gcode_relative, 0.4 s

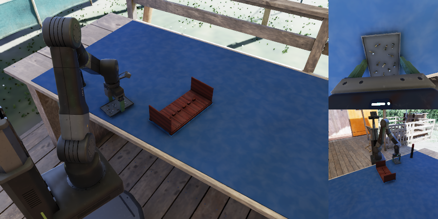R 359 237 19, 0 -1 -100, 8 -100 1, 96. Base. Camera -75 -755 958, 44 59 -68, 79 -61 -2

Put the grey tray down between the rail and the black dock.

G91 G1 X0.4 Y-0.1 Z-5.5 A0.1 B-0.3 C0.2 S85.6
